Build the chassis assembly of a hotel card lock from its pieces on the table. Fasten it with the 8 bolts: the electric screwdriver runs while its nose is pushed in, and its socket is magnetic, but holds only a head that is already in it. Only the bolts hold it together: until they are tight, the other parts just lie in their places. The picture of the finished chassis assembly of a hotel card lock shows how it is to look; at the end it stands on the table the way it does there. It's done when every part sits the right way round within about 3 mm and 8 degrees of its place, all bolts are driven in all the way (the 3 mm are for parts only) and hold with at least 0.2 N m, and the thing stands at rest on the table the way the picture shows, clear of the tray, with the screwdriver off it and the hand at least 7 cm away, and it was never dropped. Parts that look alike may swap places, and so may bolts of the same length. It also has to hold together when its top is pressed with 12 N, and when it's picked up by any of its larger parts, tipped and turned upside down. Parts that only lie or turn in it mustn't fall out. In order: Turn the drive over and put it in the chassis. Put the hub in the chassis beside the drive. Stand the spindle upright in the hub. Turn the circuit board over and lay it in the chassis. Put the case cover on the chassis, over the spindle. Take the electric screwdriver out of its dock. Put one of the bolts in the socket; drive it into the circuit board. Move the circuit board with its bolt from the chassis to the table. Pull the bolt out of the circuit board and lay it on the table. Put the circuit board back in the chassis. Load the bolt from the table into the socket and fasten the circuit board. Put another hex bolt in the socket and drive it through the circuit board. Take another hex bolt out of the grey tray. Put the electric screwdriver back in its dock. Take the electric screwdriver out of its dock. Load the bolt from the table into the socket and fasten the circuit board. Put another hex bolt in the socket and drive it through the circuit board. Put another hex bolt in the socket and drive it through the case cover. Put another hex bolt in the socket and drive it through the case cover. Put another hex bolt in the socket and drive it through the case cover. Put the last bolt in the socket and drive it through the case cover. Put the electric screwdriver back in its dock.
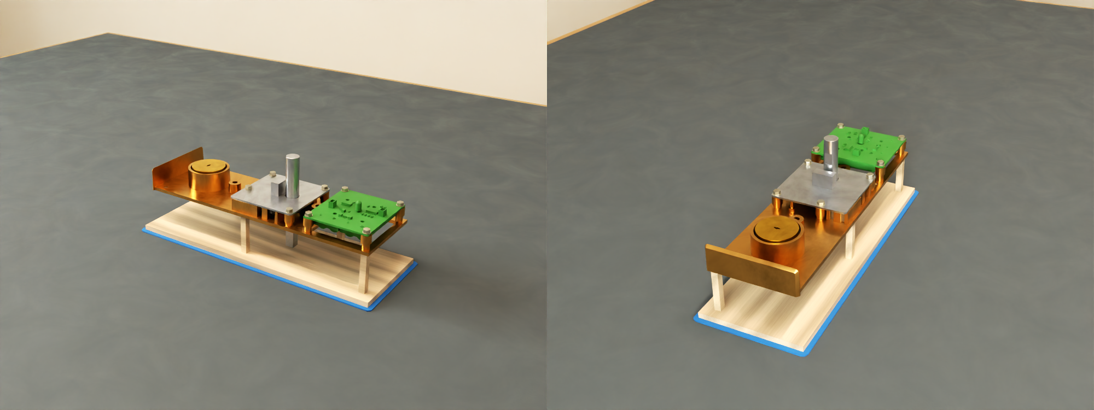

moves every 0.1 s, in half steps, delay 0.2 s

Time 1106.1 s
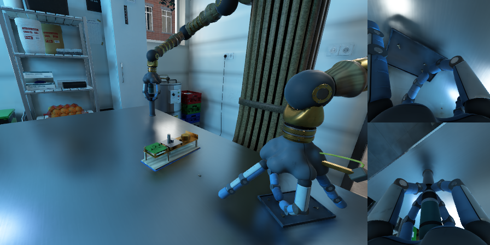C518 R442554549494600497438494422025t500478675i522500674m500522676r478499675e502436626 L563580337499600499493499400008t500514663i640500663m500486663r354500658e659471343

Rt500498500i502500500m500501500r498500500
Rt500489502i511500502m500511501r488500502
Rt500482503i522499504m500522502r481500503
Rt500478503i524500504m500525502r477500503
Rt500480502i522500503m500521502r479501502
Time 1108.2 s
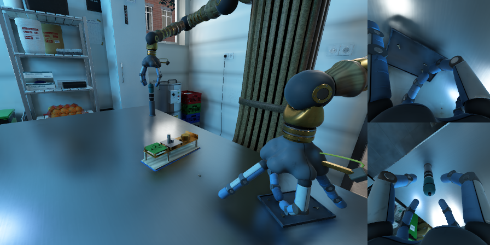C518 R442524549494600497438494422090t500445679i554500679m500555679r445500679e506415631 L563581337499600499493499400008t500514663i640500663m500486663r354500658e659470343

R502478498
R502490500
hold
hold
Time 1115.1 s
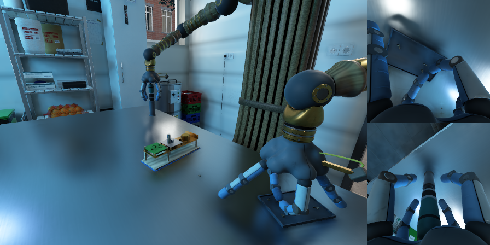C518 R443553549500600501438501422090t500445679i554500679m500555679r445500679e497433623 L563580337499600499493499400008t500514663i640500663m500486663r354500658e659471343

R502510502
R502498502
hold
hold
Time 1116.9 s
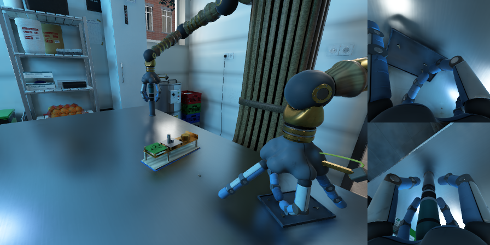C518 R443554549500600501438501422062t500461679i542500679m500542679r458500679e497434623 L563580337499600499493499400008t500514663i640500663m500486663r354500658e659471343

Rt500503500i494500500m500495500r505500500
Rt500502499i498500499m500499499r501500499
Rt500505498i494500498m500495498r505500498
Rt500504500i496500500m500496500r504500500
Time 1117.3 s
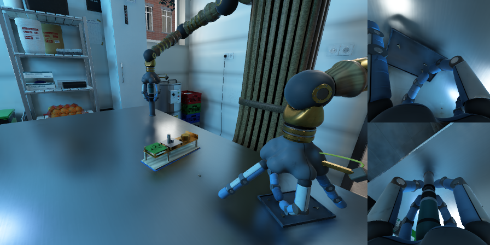C518 R443554549500600501438501422043t500469679i531500679m500532679r468500679e497434623 L563580337499600499493499400008t500514663i640500663m500486663r354500658e659471343

Rt500504501i496500501
Rt500503501i497500501m500497501r503500501
Rt500505500i495500500m500496500r504500500
Rt500506500i494500500m500495500r505500500
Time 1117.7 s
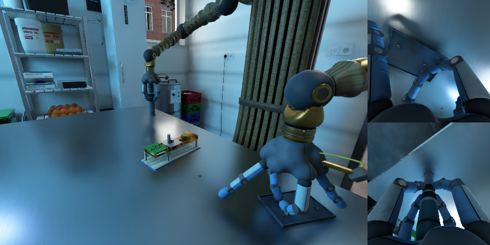C518 R443554549500600501438501422034t500474679i527500679m500528679r472500679e497434623 L563580337499600499493499400008t500514663i640500663m500486663r354500658e659471343

Rt500501500i494500500m500495500r505500500
Rt500507496i490500495m500490495r509500495
Rt500519488i474500483m500474484r525500484
Rt500529481i462500471m500462472r538500472
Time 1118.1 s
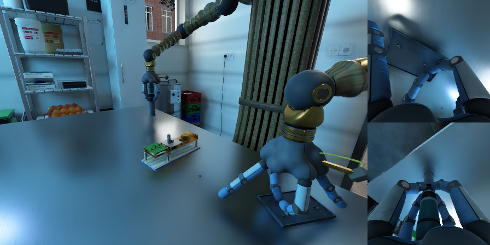C518 R443554549500600501438501422029t500477680i523500680m500525680r475500680e497434623 L563580337499600499493499400008t500514663i640500663m500486663r354500658e659471343

Rt500529480i460500469m500460470r540500471
Ri460500470m500461471
Rt500528481
hold
hold
hold
hold
hold
hold
hold
hold
hold
hold
hold
hold
Rr539500472
hold
hold
hold
hold
hold
Rt500528482i460499469
hold
hold
hold
hold
hold
hold
hold
hold
hold
hold
hold
hold
hold
hold
hold
hold
hold
hold
hold
hold
hold
hold
hold
Rr539499472
hold
hold
Ri459499468
hold
hold
hold
hold
hold
hold
hold
hold
Rt500527482
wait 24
Ri459499467
hold
hold
hold
hold
hold
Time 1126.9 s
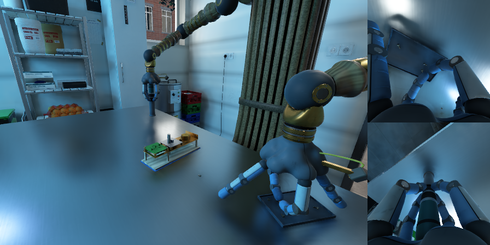C518 R443554549500600501438501422025t500479678i522500678m500523678r476500678e497434623 L563580337499600499493499400008t500514663i640500663m500486663r354500658e659471343

hold
hold
hold
hold
hold
hold
hold
Rt500527483
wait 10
Ri458498467
hold
hold
hold
hold
hold
hold
R502492500 L502492500
R502486500 L502484500t500502500m500497500
R502476500 L498472502500498500500t500508500m500491500
R504464501t499527483m500461472 L495458505t500513500m500486500
R504452499t499527483 L487442509500494500500t500516500m500483501
R502442500t499527483 L478432514500492500500t500515504m500482507
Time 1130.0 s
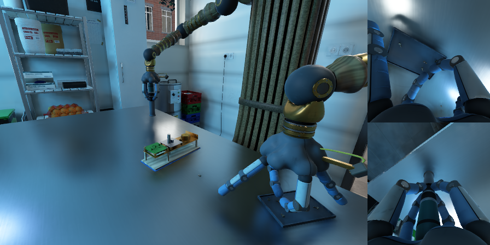C518 R443551549500600501438501422025t500479678i521500678m500523678r477499678e498432624 L562576337499600499494499400018t500519663i640500663m500481662r354500658e660468342

R502432502t499527483 L469428520500490500500t500512508m500487509
R504424499t499527483e499450506 L462428524502486500500t500508507m500492506
R502418500t499527483 L453438530502482500500t500506505
R502416500t499527483 L444454537500480500500t500501501
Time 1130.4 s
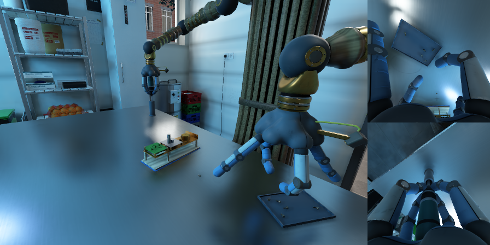C518 R443538549500600501438501422025t500479678i521500678m500523678r477499678e499423626 L556561341499600498501498400056t500538669i640500663m500462670r354500658e657465339

R502422500t499527483 L433472544500476500500t500502502
R502436500t499527483e498458500 L426486547500474500500t500499499
R500454500t499527483 L422494550500472500500t500499498
R500470500t499527483 L422500550500472500500t500499498
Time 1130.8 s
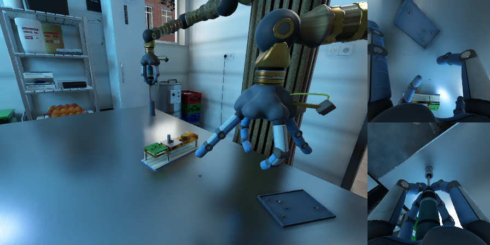C518 R443521549500600501438501422025t500479678i521500678m500523678r477499678e501412628 L543552349500600499519499402061t500541673i640500663m500460671r354500658e643468339

R504484501t499527483 L422508550500472500500
Rt499527483 L424510547500472502500
Rt499527483 L429520544500474502500
Rt499527483 L435532541498476502500e427528522
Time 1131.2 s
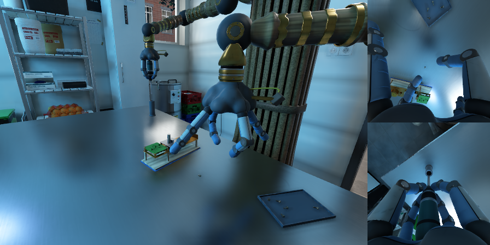C518 R443516549500600501438501422025t500479678i521500678m500523678r477499678e501410628 L525553360501600499540499408060t500540670i640500663m500460671r354500658e625474343

Rt499527483 L445538533498480502500
Rt499527483 L458538526498486502500
Rt499527483 L471530518498490502500
Rt499527483 L484522511500494502500
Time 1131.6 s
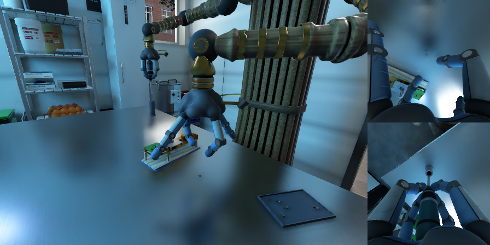C518 R442516549500600501438501422025t500479678i521500678m500523678r477499678e501410628 L511560369501600499555498417060t500540670i640500663m500460671r354500658e611480348

Rt499527483 L495510505
Rt499527483
Rt499527483
Rt499527483
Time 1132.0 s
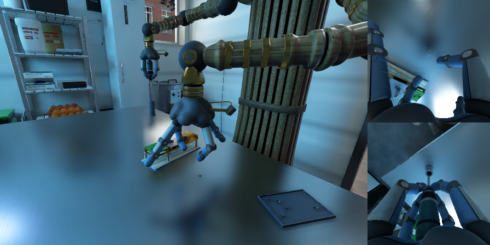C518 R443516549500600501438501422025t500479678i521500678m500523678r477499678e501410628 L507564371501600499558499419060t500540670i640500663m500460671r354500658e608482350

Rt499527483
Rt499527483
Rt499527483
Rt499527483
Rt499527483
Rt499527483r538499473
Rt499527483
Rt499527483
Rt499527483
Rt499527483
Rt499527483
Rt499527483
Rt499527483
Rt499527483
Rt499527483
Rt499527483
Rt499527483
Rt499527483
Rt499527483
Rt499527483
Rt499527483
Rt499527483
Rt499527483
Rt499527483
Rt499527483
Rt499527483
Rt499527483
Rt499527483
Rt499527483
Rt499527483
Rt499527483
Rt499527483
Rt499527483
Rt499527483
Rt499527483
Rt499527483
Rt499527483
Rt499527483
Rt499527483
Rt499527483
Rt499527483
Rt499527483
Rt499527483
Rt499527483
Rt499527483
Rt499527483
Rt499527483
Rt499527483
Rt499527483
Rt499527483
Rt499527483
Rt499527483
Rt499527483
Rt499527483
Rt498527483
Rt498527483
Rt498527483
Rt498527483
Rt498527483m501461472
Rt498527483
Rt498527483
Rt498527483
Rt498527483
Rt498527483
Rt498527483
Rt498527483
Rt498527483
Rt498527483
Rt498527483
Rt498527483
Rt498527483
Rt498527483
Rt498527483
Rt498527483
Rt498527483
Rt498527483
Rt498527483
Rt498527483
Rt498527483
Rt498527483
Rt498527483
Rt498527483
Rt498527483
Rt498527483
Rt498527483
Rt498527483
Rt498527483
Rt498527483
Rt498527483
Rt498527483
Rt498527483
Rt498527483
Rt498527483
Rt498527483
Rt498527483
Rt498527483
R504496497t498527483 Lt500497498m500504496
R506496487500498500500t498527483 L504498499500504500500t500491493m500509492
R511496473500494500500t498527483 L504498499500510500500t500488493m500512493
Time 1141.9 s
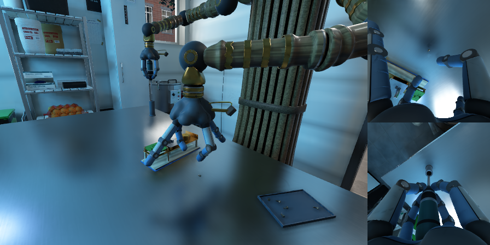C518 R443516549500600501438501422025t500479678i521500678m500523678r477499678e501410628 L507564371500600499558499419060t500540670i640500663m500460670r354500658e609482350

R516494456500492500500t498527483e467500478 L504498497500518502500m500511496
R519494439500488500500t498527483 L506500497500524502500m500510499
R524494422500486500500t498527483 L507498497500530500500t500498500m500512500
R530494413500484500500t498527483e440510455 L508498500500536500500t500498500m500511500
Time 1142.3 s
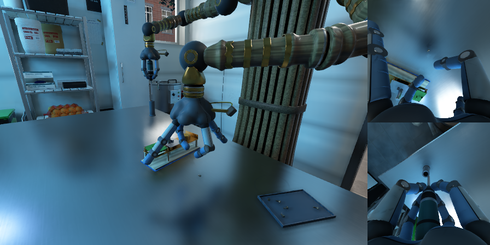C518 R445516542501600501442501419025t500479678i521500678m500523678r477499678e495411624 L507564371500600499549499413035t500528663i640500663m500473663r354500658e609479349

R529492409500484502500t498527483 L508498500500538500500t500497500m500506500
R529494409500482500500t498527483 L508498498500538500500t500496499m500504499
R529494409498482500500t498527483e435512437 L508496498500536500500t500491500
R529492407498484500500t498527483 L508498498500536500500t500499499m500502499e495484485
